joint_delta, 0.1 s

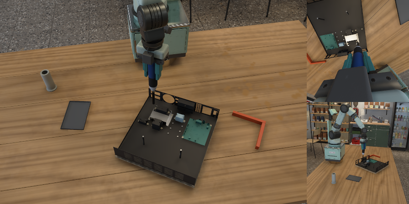R joints 33 23 31 125 -22 35 46, 378 -77 243, 2 -2 -100, -53 -85 1, 32. Camera 1050 -164 892, -64 8 -76, 15 99 -2

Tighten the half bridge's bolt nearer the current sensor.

R501499501499501502499490
